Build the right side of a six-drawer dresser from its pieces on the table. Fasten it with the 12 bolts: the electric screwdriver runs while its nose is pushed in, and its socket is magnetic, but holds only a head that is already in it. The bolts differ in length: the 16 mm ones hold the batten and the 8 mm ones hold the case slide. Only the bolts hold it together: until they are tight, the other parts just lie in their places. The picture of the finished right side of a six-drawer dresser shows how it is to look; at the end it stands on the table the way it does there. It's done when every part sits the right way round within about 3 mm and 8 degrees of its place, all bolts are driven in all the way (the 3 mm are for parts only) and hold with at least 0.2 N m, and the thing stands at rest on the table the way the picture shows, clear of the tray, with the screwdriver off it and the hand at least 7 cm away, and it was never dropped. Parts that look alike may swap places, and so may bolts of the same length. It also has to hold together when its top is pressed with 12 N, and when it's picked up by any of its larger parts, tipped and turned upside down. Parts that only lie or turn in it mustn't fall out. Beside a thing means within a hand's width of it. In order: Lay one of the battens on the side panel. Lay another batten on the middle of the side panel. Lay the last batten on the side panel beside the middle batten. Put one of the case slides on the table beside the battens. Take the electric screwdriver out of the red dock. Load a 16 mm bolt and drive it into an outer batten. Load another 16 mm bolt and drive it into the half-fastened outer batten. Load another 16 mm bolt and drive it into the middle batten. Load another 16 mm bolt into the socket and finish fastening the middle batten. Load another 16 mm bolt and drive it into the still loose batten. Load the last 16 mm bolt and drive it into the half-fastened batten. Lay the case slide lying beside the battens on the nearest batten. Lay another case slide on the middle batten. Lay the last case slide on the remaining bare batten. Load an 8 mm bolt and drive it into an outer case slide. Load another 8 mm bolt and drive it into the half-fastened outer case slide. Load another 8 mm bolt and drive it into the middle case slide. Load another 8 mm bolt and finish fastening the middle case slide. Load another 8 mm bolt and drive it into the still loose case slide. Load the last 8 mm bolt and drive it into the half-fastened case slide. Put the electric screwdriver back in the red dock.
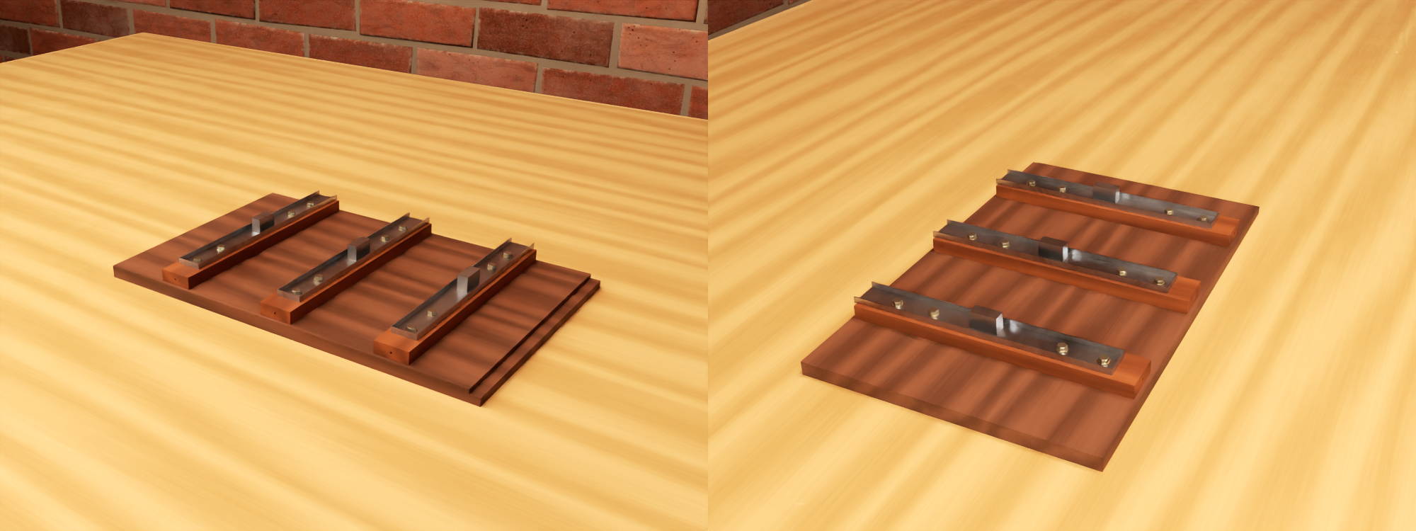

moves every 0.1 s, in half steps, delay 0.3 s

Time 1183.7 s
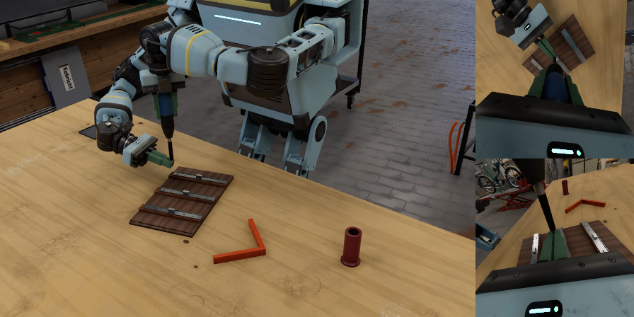C530 R450682562589524461460500409002e405652659 L450645563501600500596500528035e516601526

R498500504
R498500502
R498500500
R498498498
R500498496 L500498498498496500500
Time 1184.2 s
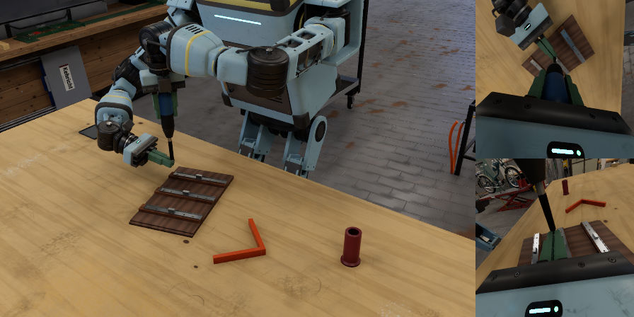C530 R450682563589523461459500409002e405652660 L450645563500600501596499528035e516601526

L500498498498474500500
R502498502 L500500500500450500500
L498500500500438500500
L498500498500436500500e500498500
L498500498498436500500
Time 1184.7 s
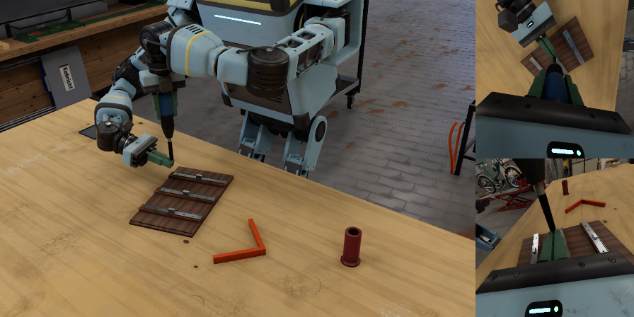C530 R450682563589524461460500409002e405652659 L450645563500600500589500546035e516602526

L498500498498436500500
L498498496498436500500
L500498496498436502500
L500498496498434502500
L500498498498440500500e500496500
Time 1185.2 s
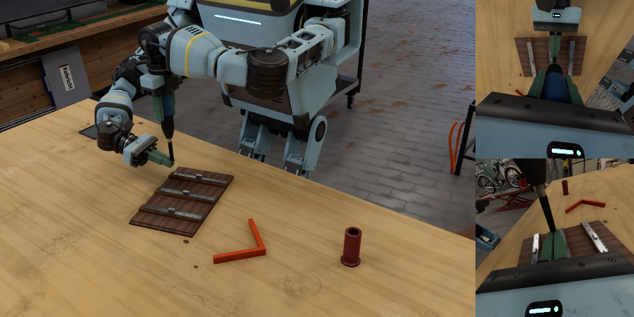C530 R450682563589523461459500409002e405652659 L449645563501600501547499589035e516602526

L498498498498464500500
L498498500498488500500
hold
hold
hold
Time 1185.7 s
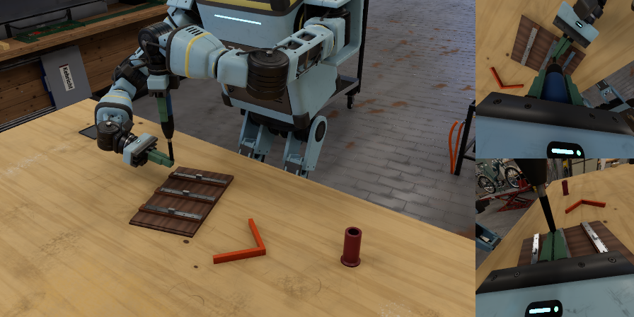C530 R450682563589523461459500409002e405652659 L449646562501600501507499600035e516603526

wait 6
L500498498
hold
hold
R502496500
L500498500498514500500
R500498500498500500514 L500498500498532502500
R500498500498500500507 L500500500498530502500
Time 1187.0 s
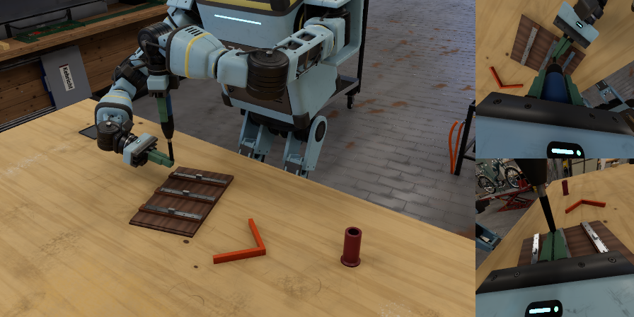C530 R450682563589523461459501409002e405652659 L449646562501600501507499600035e516603526

hold
hold
hold
R498500502
R492500504
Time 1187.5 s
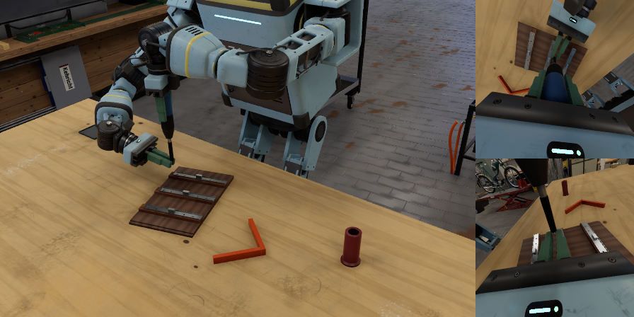C530 R450682563589523460459500409008e405652660 L449645562501600501524499597035e516603526

R480502512502500500500
R466504521502500502500
R453504537504500506500 L502500496500502500500
R447506555508500512500 L504504488500506500500
R445508569512502518500 L508512472500512500500
R449512579516502522500e461454569 L513520456500518500500
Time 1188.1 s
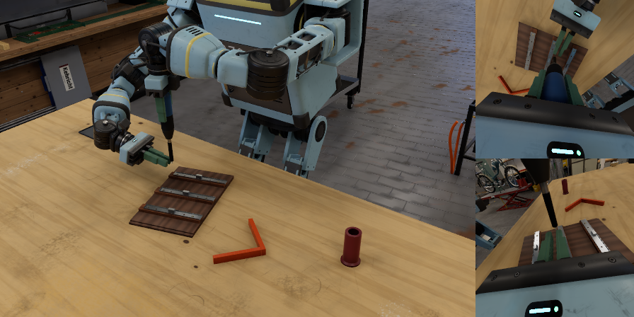C530 R445682566589525461459500409008e403650664 L449646562500600500524500597035e516603526

R449514585518502524500 L517526440500524500500
R447514587516502524500 L521530430500530500500
R447514589516502524500 L525534426500530500500
R447514591518502526500 L525536426500530500500
R449514591518502526500 L521534436498526500500e536506487
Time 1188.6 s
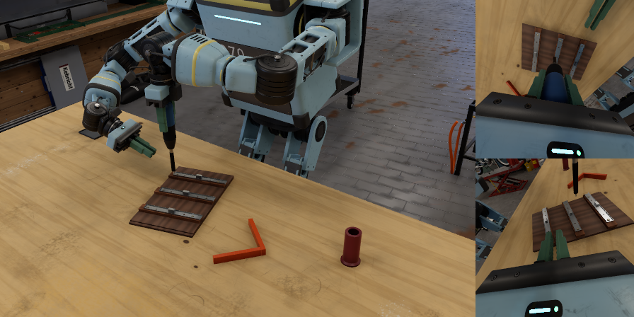C530 R431685587581546464457504410008e394638683 L452651551500600500540500592035e524606521

R451514589516502524500 L515534450498522500500
R449514587516504524500 L510530468500514500500
R447514587516504526500 L506528484500508500500
R449512587516504526500 L502520494
R449514589516504526500 L500516498
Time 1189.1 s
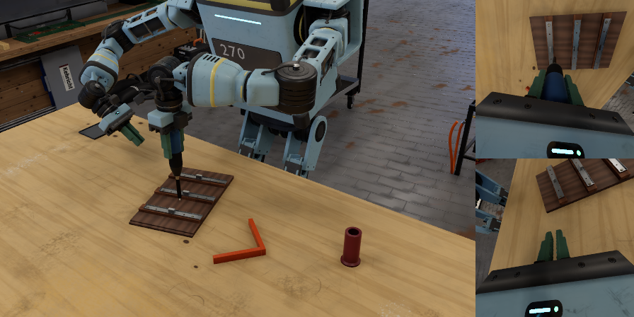C530 R417689612566569471453508412008e392623702 L457662534500600500561500579035e533609518

R449514589516504526500 L500508500
R447512589514504526500 L500502502
R445510591514506526500
R447510589514506526500
R447512589516506526500
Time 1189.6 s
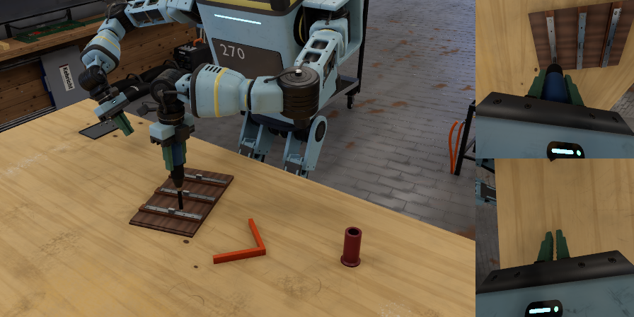C530 R403693636545587480447508416008e395609716 L457666532500600500563500578035e534611518

R445512589514504526500
R443512589514504526500
R445512589514506528500
R449512581512506526500
R455514573510504522500e514478516
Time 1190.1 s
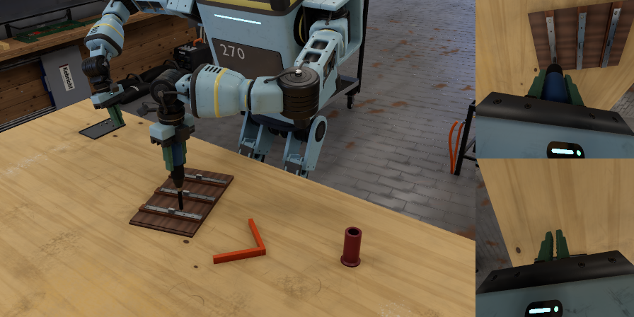C530 R388696661522597490441505419008e400595725 L458667533500600500563500578035e534611518

R465518555508504518500
R477524536506502512500
R490526520
R494518508
R498508502500502502500
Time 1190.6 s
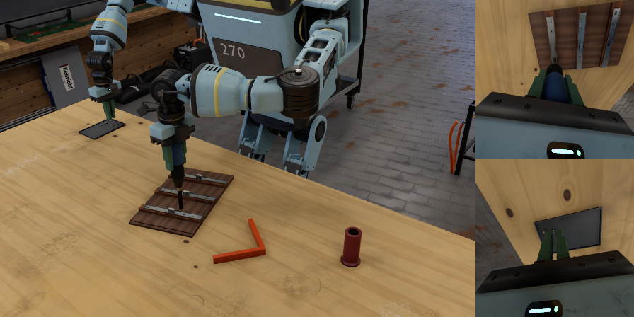C530 R377700681501600499437500422008e402590728 L457666533500600500563500578035e534611519

hold
R500500500500500500500
hold
hold
hold
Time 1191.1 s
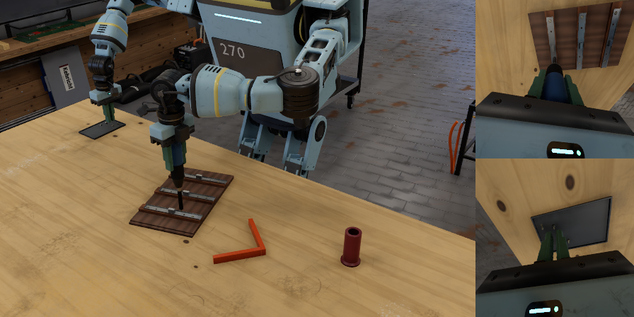C530 R376703682500600500436500423008e402591727 L458666533500600500563500578035e534611519

hold
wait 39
L502500498
L506502496
L508504496
L508504496
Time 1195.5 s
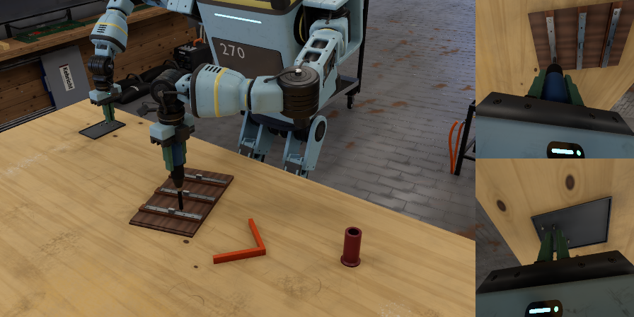C530 R376703682500600500437500423008e402591727 L458666533500600500563500578035e534611518

L506504496
L502504498
L500504500
L500506500
hold
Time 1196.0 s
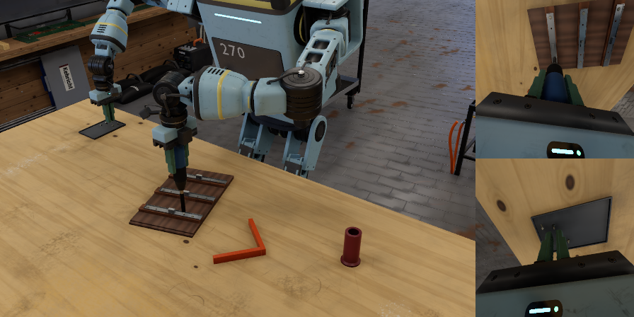C530 R376703682500600500437500423008e402591727 L459668531500600500563500578035e535612518

hold
hold
hold
hold
hold
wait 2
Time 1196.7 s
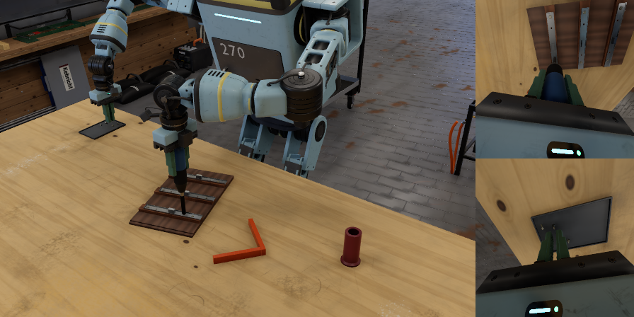C530 R376703682500600500437500423008e402591727 L459669531500600500563500578035e535613518

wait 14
L500500502
L504502506
L502502506
L496502500
L494504498
L502504498
L506502500
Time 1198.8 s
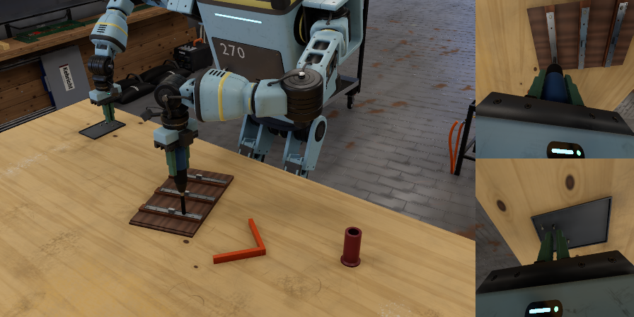C530 R376703682500600500437500423008e402591727 L459670532499600499563502578035e536613518

L500502504
L496502504
R500500500 L498502498
L504502494
L504504502
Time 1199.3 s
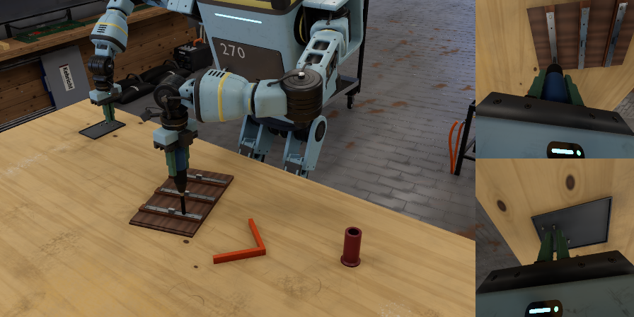C530 R376703682500600500437500423008e402591727 L459670532500600499563501578035e535613518

L500504506
L496504500
L496502494
L498502494502500500500
hold
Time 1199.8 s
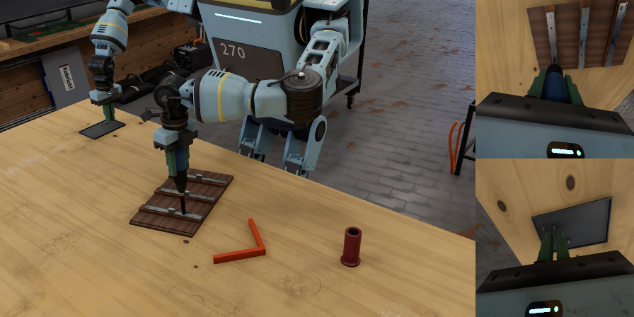C530 R376703682500600500437500423008e402591727 L459670531500600499563501578035e535613518

hold
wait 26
L502502504
L506502506
L506504506
hold
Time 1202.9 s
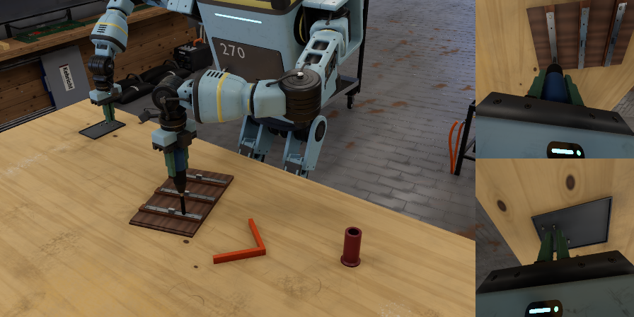C530 R376703682500600500437500423008e402591727 L459670531500600501563499578035e535613518

hold
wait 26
L500502500
L500504498
L498504496
hold
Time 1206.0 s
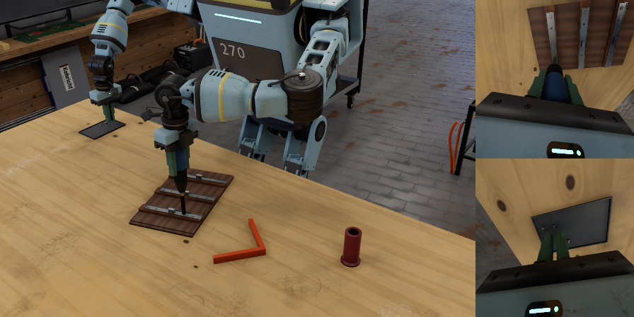C530 R376703682500600500437500423008e402591727 L459670532499600499563502578035e536613518

L500506500
hold
L500506500
L500506500
hold
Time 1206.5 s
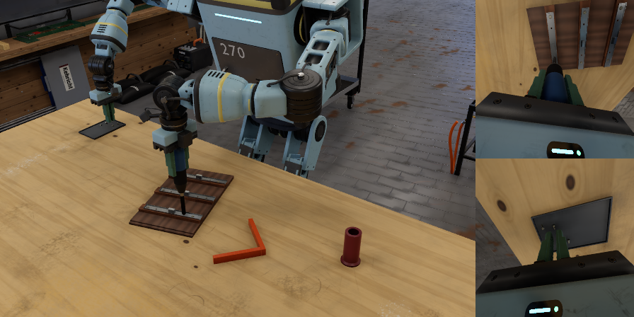C530 R376703682500600500437500423008e402591727 L459670531500600500563500578035e535613518

hold
hold
hold
hold
hold
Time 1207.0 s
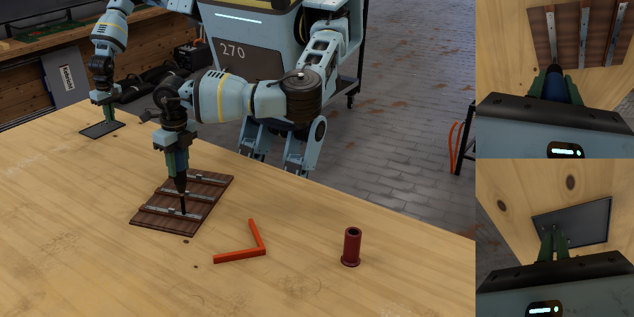C530 R376703682500600500437500423008e402591727 L459670531500600500563500578035e535613518

hold
L500506500
L500508500
hold
L500508500
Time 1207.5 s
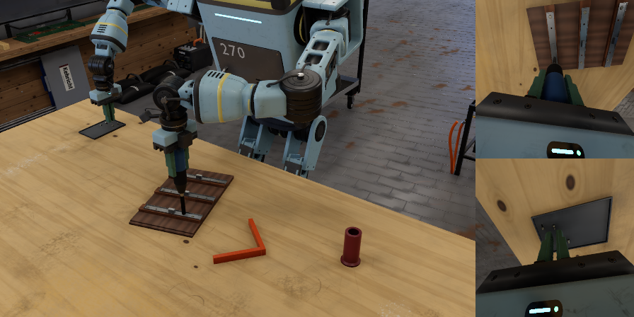C530 R376703682500600500437500423008e402591727 L459670531500600500563500578035e535613518

hold
hold
hold
hold
L500508500
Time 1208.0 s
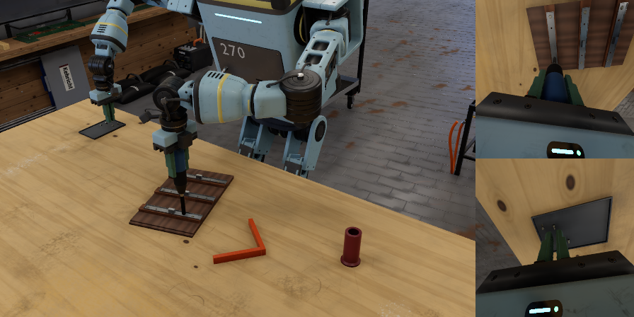C530 R376703682500600500437500423008e402591727 L459671531500600500563500578035e535613518

hold
hold
hold
L502508500
hold
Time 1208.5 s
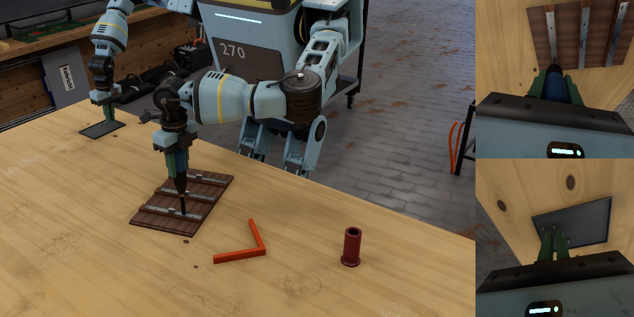C530 R376703682500600500437500423008e402591727 L459671531500600500563500578035e535614519

hold
L500508500
hold
hold
hold
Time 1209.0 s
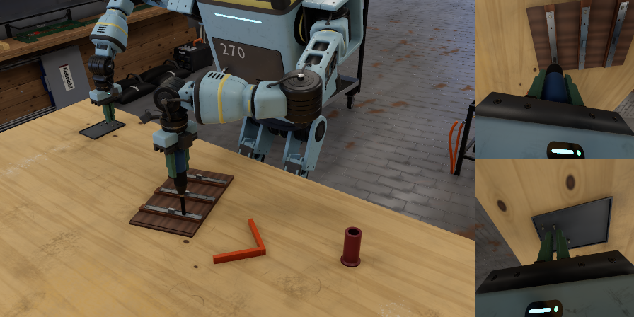C530 R376703682500600500437500423008e402591727 L459671531500600500563500578035e535614518

L500508500
hold
hold
hold
L502508500
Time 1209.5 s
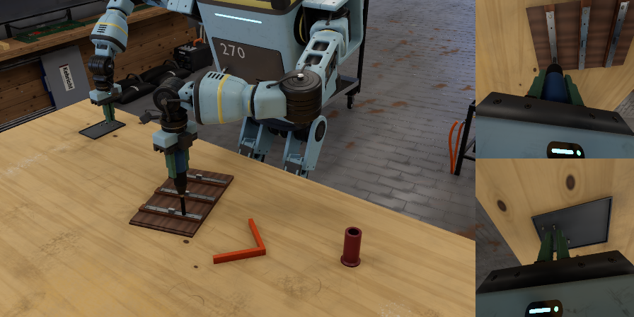C530 R376703682500600500437500423008e402591727 L459671531500600500563500578035e535614519

hold
hold
L500508500
hold
hold
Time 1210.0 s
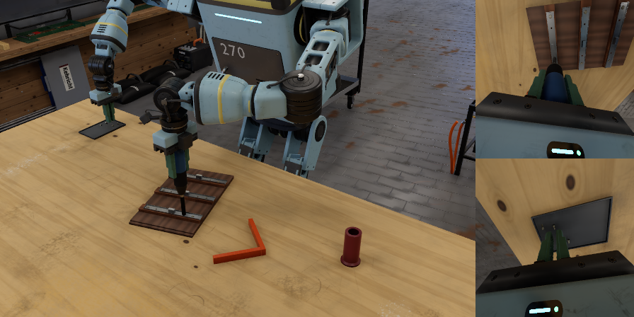C530 R376703682500600500437500423008e402591727 L459671531500600500563500578035e535614518

hold
hold
hold
hold
hold
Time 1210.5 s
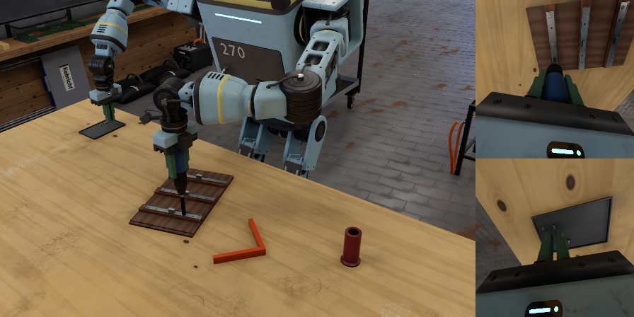C530 R376703682500600500437500423008e402591727 L459671531500600500563500578035e535614519

hold
hold
hold
hold
hold
